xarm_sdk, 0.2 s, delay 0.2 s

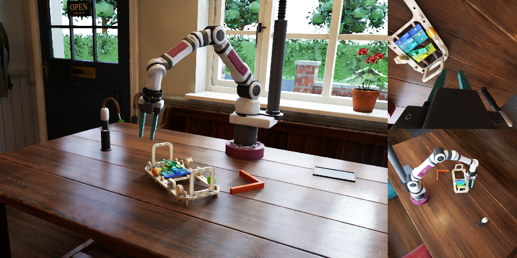R 420 -226 146, -5 -20 -98, 36 -92 17, 30. Camera 1375 488 471, -85 -46 -24, -49 87 3
arm.set_servo_cartesian([419.6, -225.6, 145.7, 170.3, 7.0, 20.3])
arm.set_gripper_position(315)

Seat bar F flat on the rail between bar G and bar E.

arm.set_servo_cartesian([423.4, -172.9, 130.8, 173.7, 12.8, 36.6])
